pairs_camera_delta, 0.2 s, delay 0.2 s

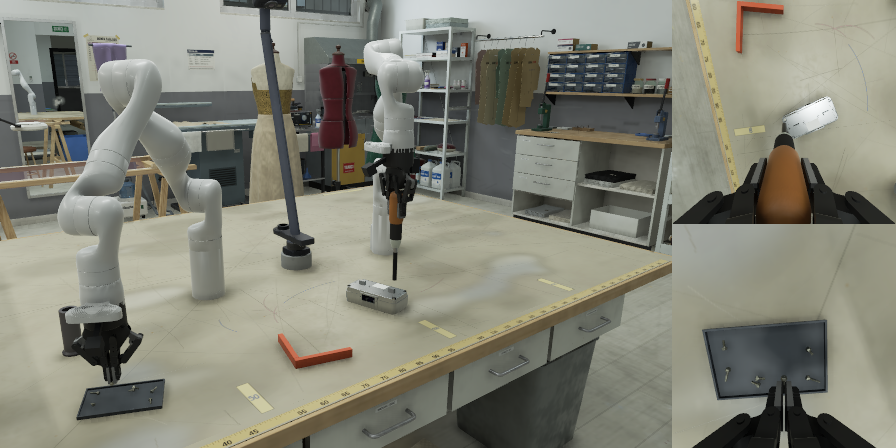R -430 281 1028, -1 95 30, -99 4 -16, 2. L 150 -43 1326, 0 97 25, -46 -22 86, 36. Camera 599, 0 -96 -27

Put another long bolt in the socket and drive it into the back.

R: position x=+16 y=-18 z=+2 rotation rx=-2.4 ry=-3.7 rz=-1.5 grip=-2 | L: position x=+0 y=-1 z=+0 grip=-16
